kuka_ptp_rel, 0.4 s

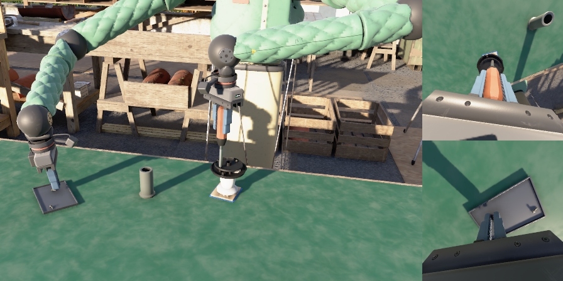R joints 46 51 -57 77 73 -81 -98, 815 -492 27, -6 12 -99, 90 44 0, 7. L joints 86 28 -99 103 83 -79 37, 728 -13 228, 0 0 -100, -64 -77 0, 29. Torso joints 788. Base. Camera 1753 144 668, -89 -16 -42, -19 98 3

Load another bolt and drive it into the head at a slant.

R: PTP_REL {A1 0.02, A2 -0.04, A3 -0.01, A4 -0.06, A5 0.00, A6 -0.01, A7 -0.02}
R: GRIP(8.6)
L: PTP_REL {A1 -0.26, A2 -0.13, A3 -0.09, A4 -0.23, A5 -0.23, A6 0.17, A7 -0.04}
L: GRIP(0.0)
